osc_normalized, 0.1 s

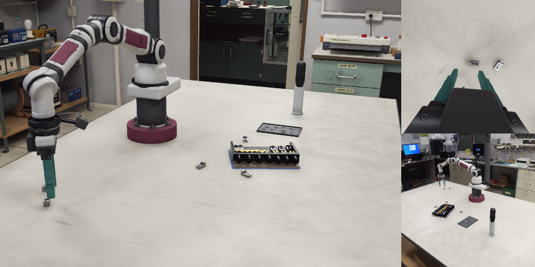R 3 -547 51, 0 1 -100, -56 83 1, 50. Camera 661 -1350 532, -32 89 -33, 94 34 1

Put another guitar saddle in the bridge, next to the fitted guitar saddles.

[-0.023, -0.004, -0.031, 0.000, 0.000, 0.000, -0.24]
